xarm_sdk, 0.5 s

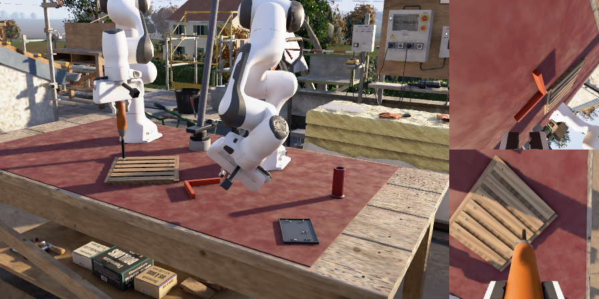R 467 -16 1018, 0 5 -100, 99 -16 -1, 34. L 492 463 862, -13 -71 -70, 36 -69 63, 10. Camera 1626 1195 1341, -80 -52 -28, -55 84 1
right.set_servo_cartesian([467.3, -15.9, 1017.6, -179.6, -3.1, 80.9])
right.set_gripper_position(364)
left.set_servo_cartesian([492.3, 463.2, 861.8, 137.9, 20.4, 10.3])
left.set_gripper_position(107)

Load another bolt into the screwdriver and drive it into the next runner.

right.set_servo_cartesian([468.9, -35.3, 993.5, -179.7, -3.1, 80.1])
right.set_gripper_position(263)
left.set_servo_cartesian([509.1, 564.0, 847.5, 150.3, 0.9, -9.4])
